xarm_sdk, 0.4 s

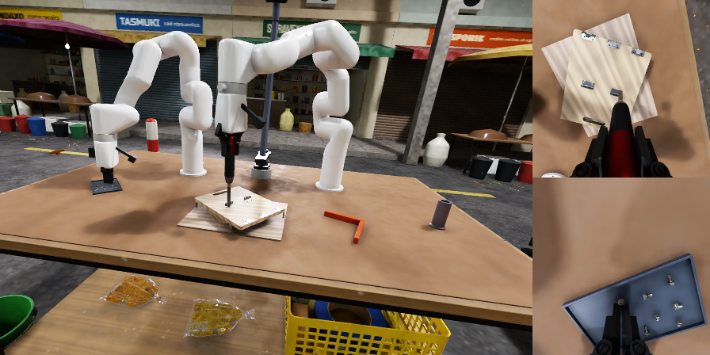R 311 -578 34, 2 -5 -100, 94 33 0, 2. L 470 -40 236, 2 0 -100, 93 -36 1, 30. Camera 1171 141 391, -94 -9 -32, -12 99 7
right.set_servo_cartesian([310.6, -578.2, 33.8, 180.0, 2.9, 109.5])
right.set_gripper_position(18)
left.set_servo_cartesian([470.4, -39.6, 235.5, 179.2, -0.4, 68.7])
left.set_gripper_position(285)

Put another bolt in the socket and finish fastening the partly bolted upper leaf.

right.set_servo_cartesian([326.7, -528.7, 67.4, 181.5, -4.5, 111.5])
right.set_gripper_position(0)
left.set_servo_cartesian([469.1, -38.9, 229.4, 179.1, -0.4, 68.6])
left.set_gripper_position(147)
